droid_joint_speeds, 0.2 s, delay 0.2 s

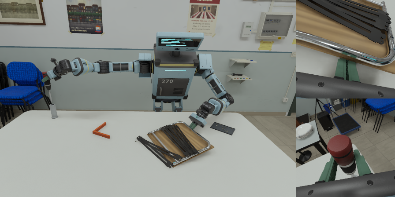R joints 105 82 -59 51 -159 82 71, 323 -941 302, -25 -82 -51, -96 29 0, 37. L joints 64 32 -52 104 -123 54 -11, 534 50 18, 35 -65 -68, -87 -49 2, 2. Torso joints 382. Base. Camera 1504 -263 654, -92 3 -38, 3 100 2

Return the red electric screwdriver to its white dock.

[0.28, 0.01, -0.28, -0.01, 0.04, 0.00, -0.01, 1.00, 0.01, -0.01, 0.04, 0.03, -0.01, 0.05, 0.01, 1.00, -0.014, 0.000, 0.000, 0.00]
